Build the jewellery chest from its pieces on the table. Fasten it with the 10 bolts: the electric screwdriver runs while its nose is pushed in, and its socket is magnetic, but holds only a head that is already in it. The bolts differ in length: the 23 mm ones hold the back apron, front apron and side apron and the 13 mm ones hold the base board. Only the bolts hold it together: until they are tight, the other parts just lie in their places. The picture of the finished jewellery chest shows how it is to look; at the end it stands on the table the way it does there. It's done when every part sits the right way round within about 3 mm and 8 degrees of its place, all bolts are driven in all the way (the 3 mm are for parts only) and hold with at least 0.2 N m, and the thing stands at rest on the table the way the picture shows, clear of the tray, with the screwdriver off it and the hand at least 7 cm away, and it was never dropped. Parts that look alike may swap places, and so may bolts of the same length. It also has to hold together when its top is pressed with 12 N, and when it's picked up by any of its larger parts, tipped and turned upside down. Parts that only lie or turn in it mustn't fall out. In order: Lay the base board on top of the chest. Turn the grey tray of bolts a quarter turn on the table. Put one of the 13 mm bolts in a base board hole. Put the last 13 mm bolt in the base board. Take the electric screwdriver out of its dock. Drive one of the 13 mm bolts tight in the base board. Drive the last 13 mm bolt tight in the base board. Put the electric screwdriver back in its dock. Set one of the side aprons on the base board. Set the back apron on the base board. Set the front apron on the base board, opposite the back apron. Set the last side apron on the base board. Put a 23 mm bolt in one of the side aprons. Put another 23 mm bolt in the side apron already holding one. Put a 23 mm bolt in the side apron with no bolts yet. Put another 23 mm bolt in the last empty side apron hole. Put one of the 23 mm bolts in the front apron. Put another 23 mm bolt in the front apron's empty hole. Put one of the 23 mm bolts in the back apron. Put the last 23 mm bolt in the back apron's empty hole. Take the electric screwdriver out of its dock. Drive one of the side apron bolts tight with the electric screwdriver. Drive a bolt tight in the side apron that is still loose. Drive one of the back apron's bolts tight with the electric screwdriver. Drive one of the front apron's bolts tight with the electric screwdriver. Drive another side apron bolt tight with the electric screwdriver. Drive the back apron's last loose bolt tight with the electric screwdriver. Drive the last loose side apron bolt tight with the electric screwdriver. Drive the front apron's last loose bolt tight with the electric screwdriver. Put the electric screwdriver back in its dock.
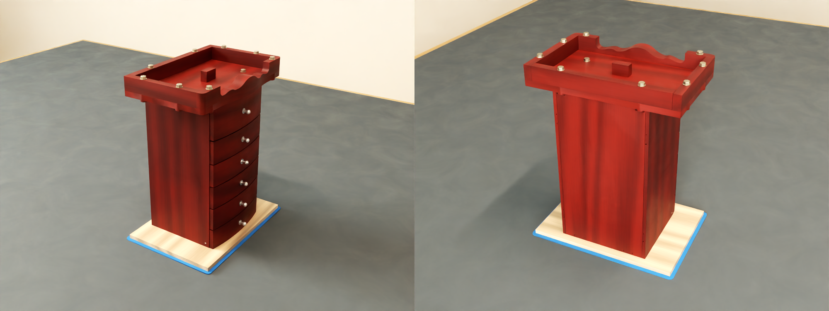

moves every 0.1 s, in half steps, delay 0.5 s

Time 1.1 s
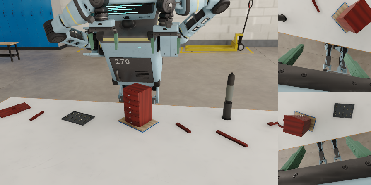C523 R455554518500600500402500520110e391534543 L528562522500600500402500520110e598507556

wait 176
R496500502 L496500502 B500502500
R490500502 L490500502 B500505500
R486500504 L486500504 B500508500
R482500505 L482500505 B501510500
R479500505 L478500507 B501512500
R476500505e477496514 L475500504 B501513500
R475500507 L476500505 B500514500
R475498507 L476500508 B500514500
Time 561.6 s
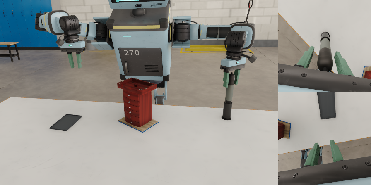C523 R415578528501600500402501519030e363526585 L603599500500600501412500452056e642547567

L500452497
L500468500
L499484501
hold
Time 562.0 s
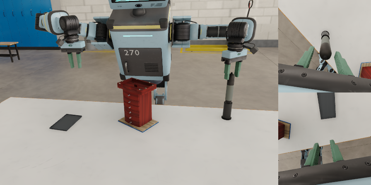C523 R415578528501600500402501519030e363526585 L604588501500600500412500452056e641546566

hold
hold
hold
hold
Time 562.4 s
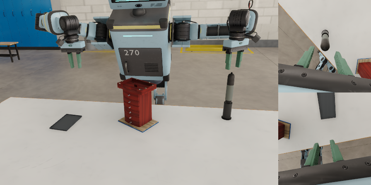C523 R415578528501600500402501519030e363526585 L604577500500600500412500452056e641545564

hold
hold
hold
hold
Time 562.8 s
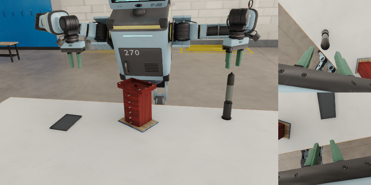C523 R415578528501600500402501519030e363526585 L603577500500600500412500452056e641545564

hold
hold
hold
hold
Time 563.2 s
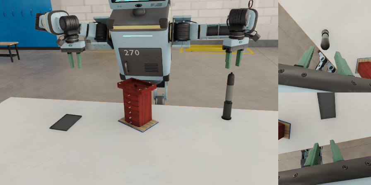C523 R415578528501600500402501519030e363526585 L603577500500600501412500452056e641545564

done
